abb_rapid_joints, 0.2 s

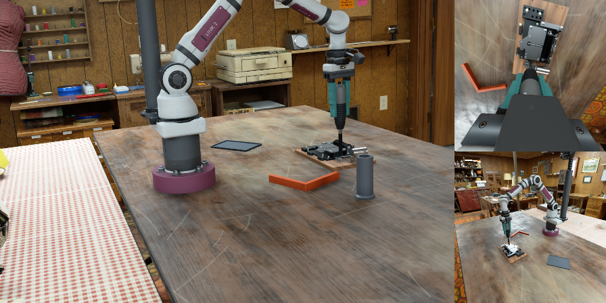R joints 5 37 84 -20 69 -120, 457 -42 151, 0 -2 -100, 99 11 0, 32. Camera -315 -1402 450, 29 92 -25, 95 -32 -7
MoveAbsJ [4.7,36.7,84.4,-20.0,69.1,-119.6], vmax, fine, tool0;
g_MoveTo 32.2;

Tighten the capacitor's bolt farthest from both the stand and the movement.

MoveAbsJ [4.9,36.7,84.2,-20.1,69.4,-119.8], vmax, fine, tool0;
g_MoveTo 0.3;
